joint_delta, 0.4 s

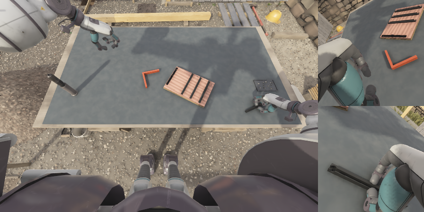R joints -15 48 27 91 82 -52 -48, 423 -673 -1, 3 1 -100, 94 33 4, 1, tips 24 43 133, 27 73 135, 9 56 79. L joints 84 62 -76 97 -76 57 137, 679 282 245, 0 0 -100, -35 94 0, 10, tips 24 -36 134, 26 -80 135, 8 -54 93. Torso joints 533. Base. Head 0 68. Camera 130 0 724, 38 0 -93, 0 -100 0

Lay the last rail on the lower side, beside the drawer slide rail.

R496502504507499498506499t500505499i501496498m500500500 Lt500501500i500500500m500500500 B500500500
